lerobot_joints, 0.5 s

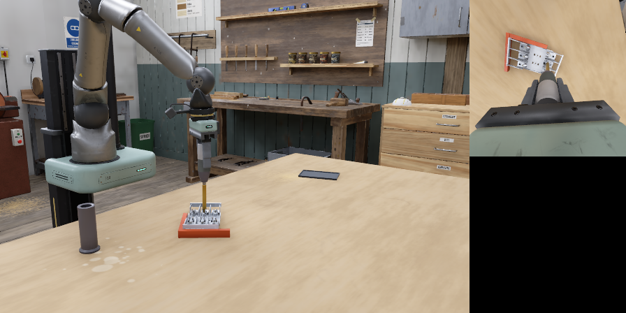R joints 29 28 43 112 -25 47 -33, 505 47 162, 3 1 -100, -87 49 -2, 36. Torso joints 485. Base. Camera 1281 -792 430, -61 76 -22, 78 62 0
{"j1.pos": 29.0, "j2.pos": 28.4, "j3.pos": 42.8, "j4.pos": 112.5, "j5.pos": -25.5, "j6.pos": 47.0, "j7.pos": -32.8, "grip.pos": 33, "t1.pos": 485.3, "forward.pos": 0.0, "left.pos": 0.0, "turn_left.pos": 0.0}

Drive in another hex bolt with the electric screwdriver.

{"j1.pos": 12.3, "j2.pos": 22.1, "j3.pos": 33.2, "j4.pos": 122.2, "j5.pos": -42.6, "j6.pos": 39.4, "j7.pos": -8.8, "grip.pos": 0, "t1.pos": 484.7, "forward.pos": 0.0, "left.pos": 0.0, "turn_left.pos": 0.0}
